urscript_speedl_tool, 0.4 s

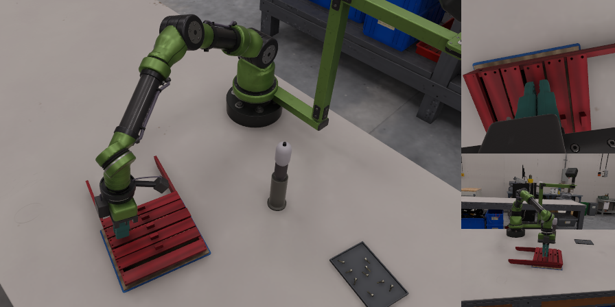R -243 839 558, -12 99 -6, -45 0 89, 6. Camera 910, 0 73 68, 100 0 0

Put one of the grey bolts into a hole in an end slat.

speedl(in_tool([-0.004, -0.040, 0.033, -0.01, 0.00, 0.00]), a=5)
rq_move(198)
